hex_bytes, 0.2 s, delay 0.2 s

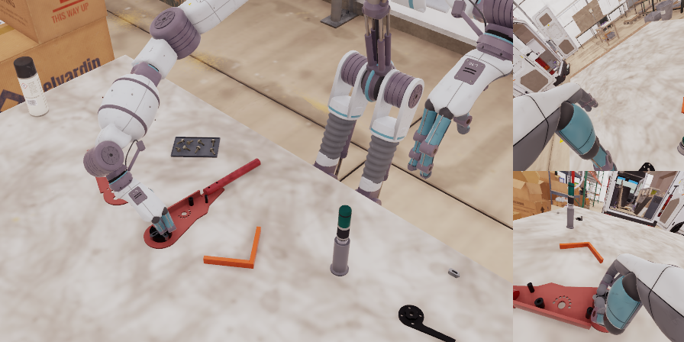R -277 1183 1119, 25 95 17, 58 -1 -81, 0, tips 24 43 134, 27 69 136, 9 56 78. L 303 655 801, 0 100 0, 71 0 71, 119, tips 21 14 152, 30 -130 154, 6 -130 154. Base. Camera 1970, -2 66 75, 100 3 0

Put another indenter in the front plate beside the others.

80480E80E800800800FFF800800800800800800800800800800800800800800800000800800800800800800800800800800800800
